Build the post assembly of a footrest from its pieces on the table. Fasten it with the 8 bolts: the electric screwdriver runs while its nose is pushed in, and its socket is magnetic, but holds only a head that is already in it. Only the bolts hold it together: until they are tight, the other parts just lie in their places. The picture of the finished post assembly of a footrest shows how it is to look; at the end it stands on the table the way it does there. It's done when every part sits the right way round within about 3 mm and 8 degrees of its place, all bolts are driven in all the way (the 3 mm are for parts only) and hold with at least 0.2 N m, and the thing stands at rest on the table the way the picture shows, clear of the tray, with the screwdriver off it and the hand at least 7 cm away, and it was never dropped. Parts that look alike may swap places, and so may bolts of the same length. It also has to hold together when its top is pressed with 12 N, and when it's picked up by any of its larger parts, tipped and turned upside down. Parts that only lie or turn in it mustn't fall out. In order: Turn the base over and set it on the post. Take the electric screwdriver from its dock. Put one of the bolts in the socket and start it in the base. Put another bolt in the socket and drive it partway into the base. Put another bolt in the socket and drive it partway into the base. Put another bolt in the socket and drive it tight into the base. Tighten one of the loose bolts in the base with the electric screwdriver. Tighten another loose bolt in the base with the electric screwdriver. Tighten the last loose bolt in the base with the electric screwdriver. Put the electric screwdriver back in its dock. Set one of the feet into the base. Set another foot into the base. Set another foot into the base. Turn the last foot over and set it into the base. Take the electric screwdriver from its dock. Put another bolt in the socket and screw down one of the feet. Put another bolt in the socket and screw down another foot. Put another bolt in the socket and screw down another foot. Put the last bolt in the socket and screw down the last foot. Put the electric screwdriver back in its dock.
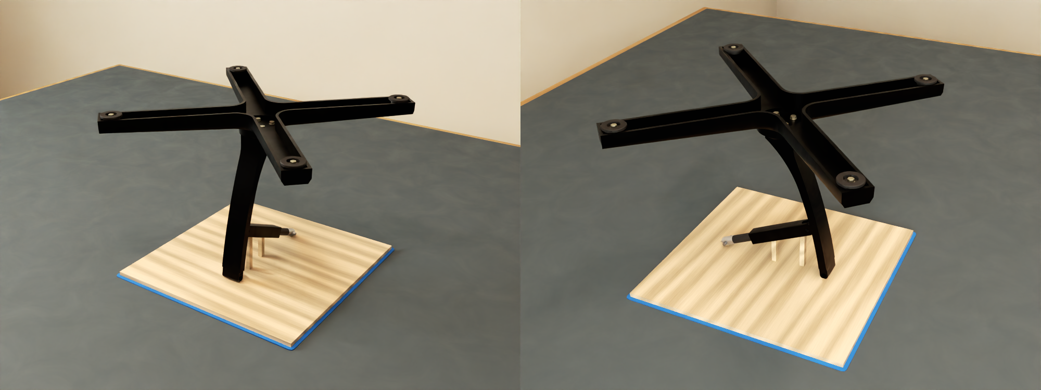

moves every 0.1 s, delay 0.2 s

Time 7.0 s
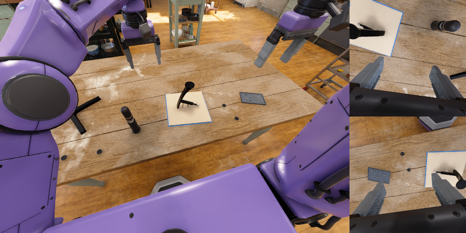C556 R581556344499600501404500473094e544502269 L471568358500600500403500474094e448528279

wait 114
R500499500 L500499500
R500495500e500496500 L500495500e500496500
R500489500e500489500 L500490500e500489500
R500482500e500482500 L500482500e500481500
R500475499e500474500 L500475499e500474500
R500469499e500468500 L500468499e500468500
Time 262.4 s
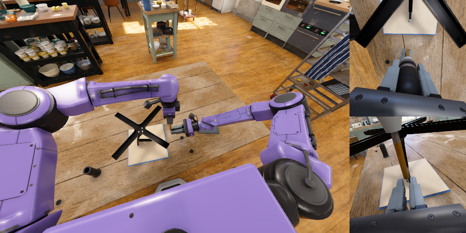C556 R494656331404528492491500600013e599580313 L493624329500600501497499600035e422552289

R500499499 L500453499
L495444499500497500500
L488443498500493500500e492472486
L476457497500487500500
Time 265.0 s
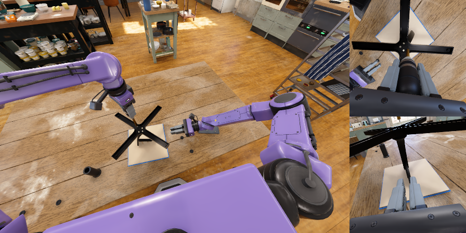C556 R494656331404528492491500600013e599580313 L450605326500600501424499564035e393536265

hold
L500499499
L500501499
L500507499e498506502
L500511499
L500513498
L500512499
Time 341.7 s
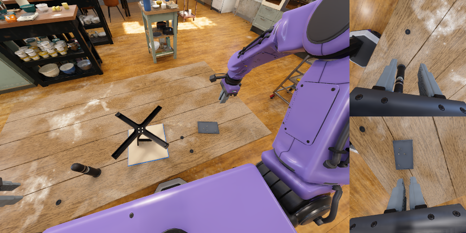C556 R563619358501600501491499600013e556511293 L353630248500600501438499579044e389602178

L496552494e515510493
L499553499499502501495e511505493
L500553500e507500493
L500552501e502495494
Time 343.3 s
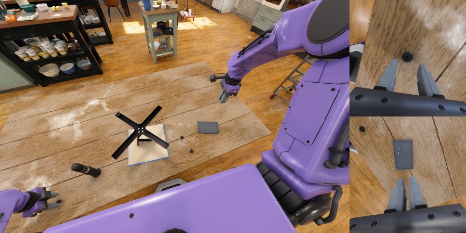C556 R563619358501600501491499600013e556510293 L351681245500600500443500582041e393605175

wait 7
L500501499
L499503498
L498505497
L497506497
L497506497
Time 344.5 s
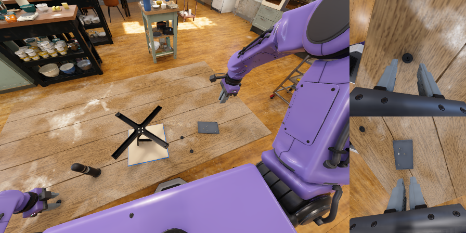C556 R563619358501600501491499600013e556511293 L351681245500600500443500582041e393605175

L497506497
L497506496
L497506497
L498506497
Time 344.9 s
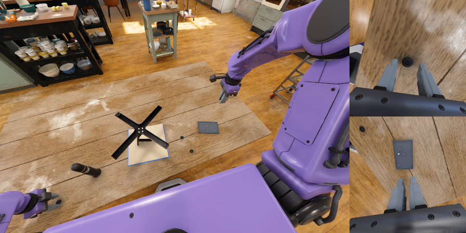C556 R563619358501600501491499600013e556511293 L350684244500600500443500582041e393605176

L498506499
L499506499
L500506500
L500506500
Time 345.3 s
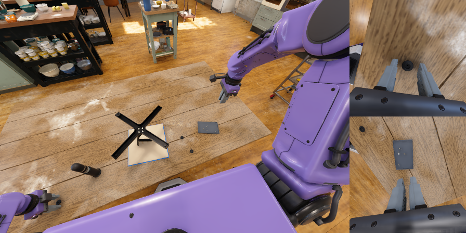C556 R563619358501600501491499600013e556511293 L349686243500600500443500582041e393605176

L500506500
L500505500
L501505500
L501505499
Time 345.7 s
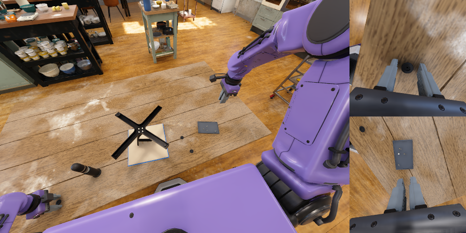C556 R563619358501600501491499600013e556511293 L349687243500600500443500582041e393606176

L500504499
L500500500
hold
L500500500
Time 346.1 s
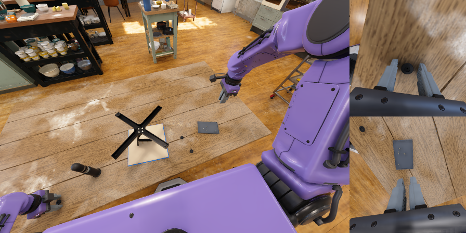C556 R563619358501600501491499600013e556511293 L349688243500600500443500582041e392606177

hold
hold
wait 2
L500499500500500500493
L501498500
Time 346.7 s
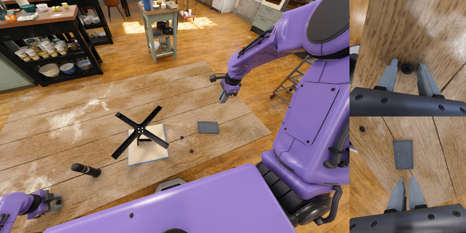C556 R563619358501600501491499600013e556511293 L349688243500600500443500582041e392606176

L501496500500500500497
L501496500
hold
hold
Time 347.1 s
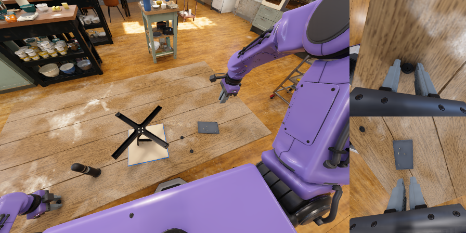C556 R563619358501600501491499600013e556511293 L349687243500600500443500582031e392605176

hold
L500500500500500500469
hold
hold
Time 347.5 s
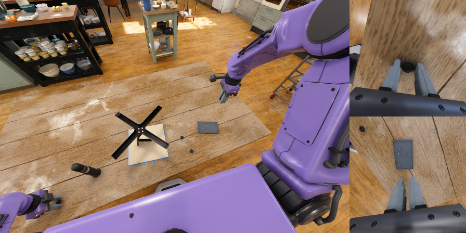C556 R563619358501600501491499600013e556511293 L350687243500600500443500582023e392605176

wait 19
L500498500
L500488499
L501476500500502500500e502493493
L506465502500508500500
L512461506500515500500
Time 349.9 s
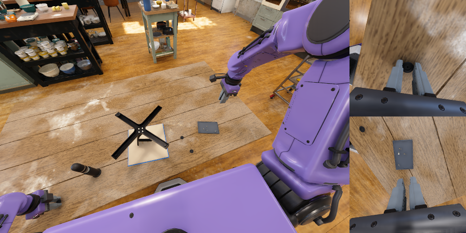C556 R563619358501600501491499600013e557511293 L350684243500600500443500582023e393604175

L517466509500521500500e500490493
L520474511500524500500
L521481511500526499500
L520484511500526499500e498495500
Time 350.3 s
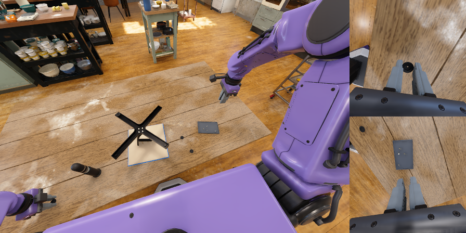C556 R563619358501600501491499600013e556510293 L354672245499600501460499592023e393600173

L519485512500526499500
L519485512500526500500
L520485512500526500500e496496502
L520485512500526500500
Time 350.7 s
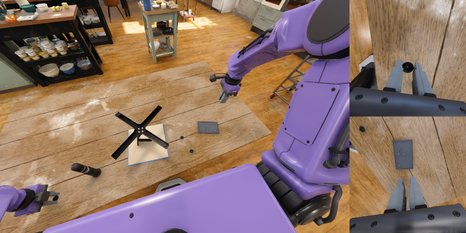C556 R563619358501600501491499600013e556511293 L360668249500600501488499599023e392599172

L520486512500526500500
L519486512500525500500e495497504
L519486512500525500500
L520485512500526500500
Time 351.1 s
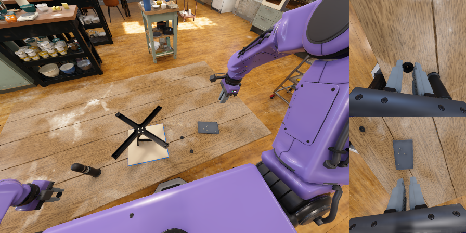C556 R563619358501600501491499600013e556510293 L366663252500600501513500599023e391597173

L520485512500526500500
L520486511500526500500e493497506
L520486511500526499500
L519485511500526499500
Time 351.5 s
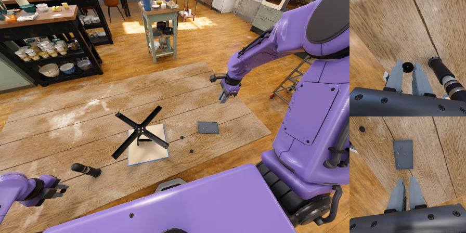C556 R563619358501600501491499600013e556511293 L372659256499600501541500591023e388596174

L519485512500525500500
L519486513500525500500e490496510
L520486513500526500500
L520486513500526500500
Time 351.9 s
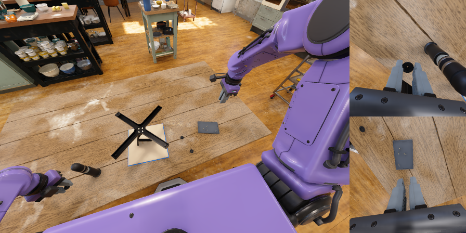C556 R563619358501600501491499600013e556510293 L378654260500600501565500576023e386594177

L520486512500526500500
L521486512500526500500
L520485511500525500500
L520485511500526499500e489495514
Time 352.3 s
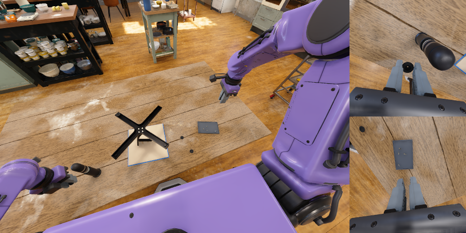C556 R563619358501600501491499600013e556511293 L384650264500600501584500554023e382592181

L519485511500526499500
L519485512500526499500
L518485513500526500500
L517485514500525500500
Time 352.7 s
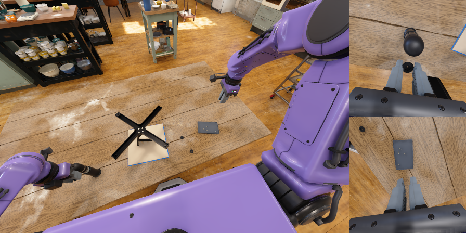C556 R563619358501600501491499600013e556511293 L391645268500600500596500528023e378590185

L517485515500525500500
L517486515500525500500
L517486516500526500500
L518486516500526500500
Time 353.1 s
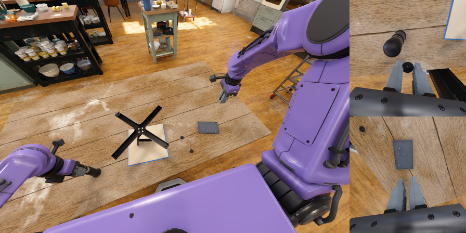C556 R563619358501600501491499600013e556511293 L396640272500600500600500500023e373586193

L518486515500526500500
L519485514500526499500
L519485513500526499500
L519485513500526499500
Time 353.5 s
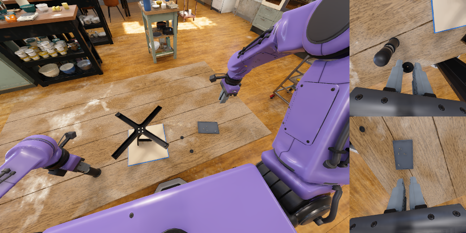C556 R563619358501600501491499600013e556511293 L403635278500600500595500468023e369579201

L520486512500525500500
L520486511500525500500
L521486510500525500500
L522486509500526499500
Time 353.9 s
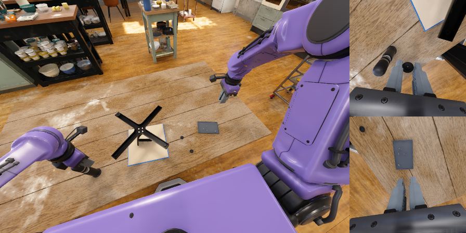C556 R563619358501600501491499600013e556511293 L409630282500600500582500442023e367572210

L522486508500526499500
L522487507500526499500
L522489506500526500500
L521494505500525500500
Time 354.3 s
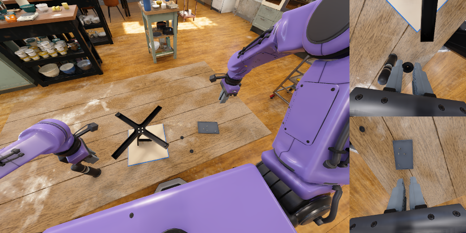C556 R563619358501600501491499600013e556511293 L415627285500600499564500423023e366564218

L518507504500521500500
L513519503500516499500
L507524502
L503521501
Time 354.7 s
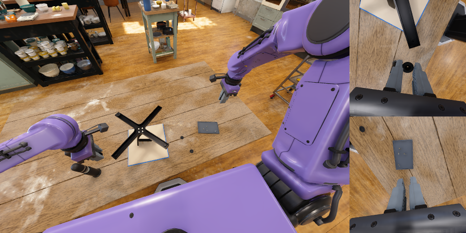C556 R563619358501600501491499600013e556511293 L422627286500600499540499408023e367559225

L501514500501502500500
hold
hold
hold
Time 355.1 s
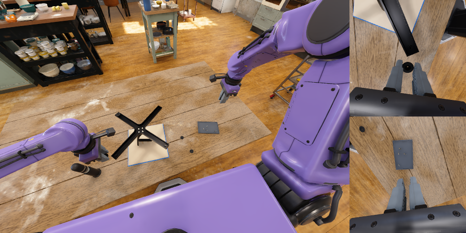C556 R563619358501600501491499600013e557511293 L423632287500600499537499407023e367560226

hold
hold
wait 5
L505501502
L512502505
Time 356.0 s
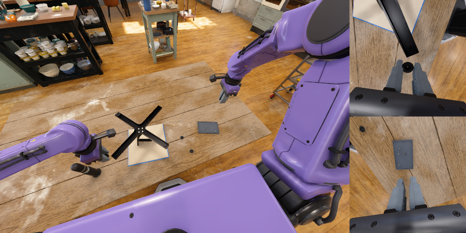C556 R563619358501600501491499600013e556511293 L423632287500600500536500407023e367560226

L517503507
L519504508
L516505507
L512504505
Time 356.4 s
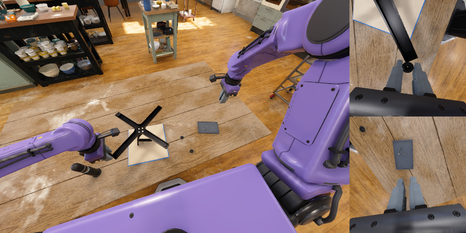C556 R563619358501600501491499600013e556511293 L427633288500600500536500407023e368557233

L507504503
hold
hold
hold
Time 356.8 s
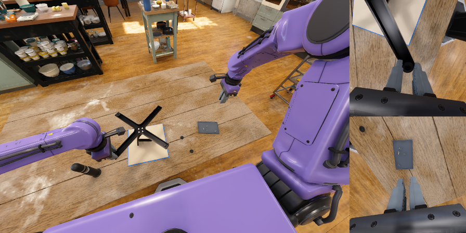C556 R563619358501600501491499600013e556511293 L431635290500600500536500407023e369555237

L500500500
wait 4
L500501500
L500502500
L500504500
L500504500
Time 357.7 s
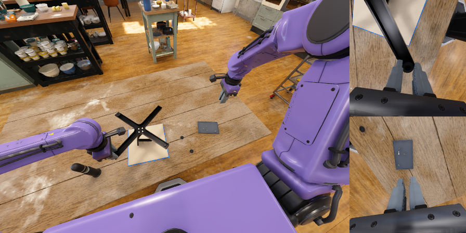C556 R563619358501600501491499600013e556511293 L430635290500600500536500407023e369555237

L500504500
L500504500
L500504500
L500505500
